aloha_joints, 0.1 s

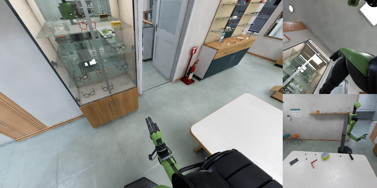R joints -17 6 78 67 -1, 421 -185 1006, 100 2 2, -2 12 99, 96, tips 15 -12 123, 23 105 125, 6 106 125, -10 40 66. Torso joints 852. Base. Head -20 45. Camera 122 -28 1610, 67 -24 -71, -34 -94 0
[-0.300, 0.111, 1.359, 1.176, -0.021, 1.00, 0.015, -0.012, 0.123, 0.023, 0.105, 0.125, 0.006, 0.106, 0.125, -0.010, 0.040, 0.066, 0.852, 0.000, 0.000, 0.000, -0.348, 0.786]

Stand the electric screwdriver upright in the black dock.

[-0.294, 0.111, 1.352, 1.174, -0.021, 1.00, 0.015, -0.012, 0.123, 0.023, 0.106, 0.124, 0.006, 0.106, 0.125, -0.010, 0.040, 0.066, 0.852, -0.015, 0.000, 0.000, -0.349, 0.786]
